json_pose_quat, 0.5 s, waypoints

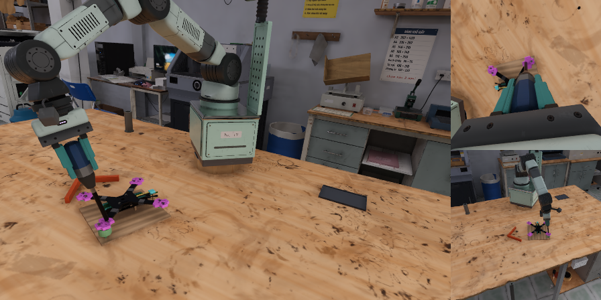R 418 372 951, -27 7 -96, 91 35 -23, 34. Camera 286 953 1220, -29 -88 -37, -96 29 7
{"arm": {"position": [0.418, 0.372, 0.951], "rotation": [0.131, -0.567, -0.812, 0.049], "gripper": 0.034}}

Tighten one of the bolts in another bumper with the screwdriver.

{"arm": {"position": [0.413, 0.374, 0.947], "rotation": [0.120, -0.571, -0.811, 0.045], "gripper": 0.024}}
